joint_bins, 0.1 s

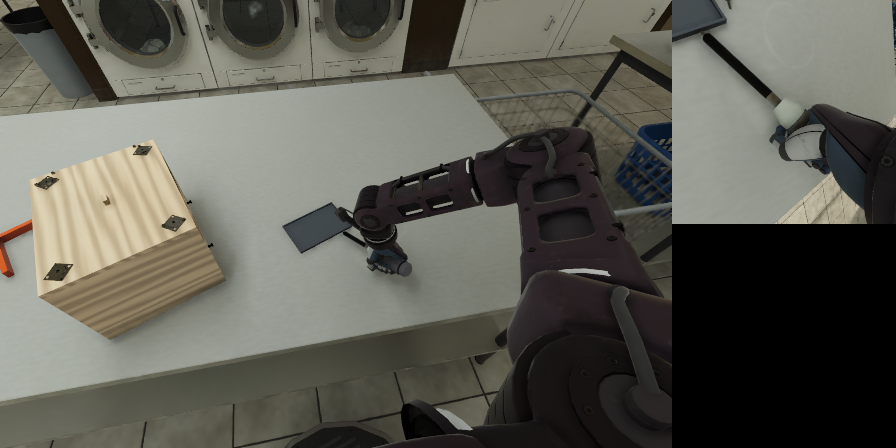R joints 78 54 -117 97 77 -70 122, 390 -264 17, -34 41 -85, 14 -87 -47, 0, tips 30 53 86, 17 30 59, 5 29 59, -8 26 55, -18 25 53. Torso joints 680. Base. Head -26 51. Camera 119 -36 635, 56 -27 -78, -44 -90 0

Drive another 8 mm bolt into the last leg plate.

128 128 128 128 128 127 128 0 128 128 128 128 128 128 128 128 128 128 128 128 128 128 128 128 128 128 128 128 128
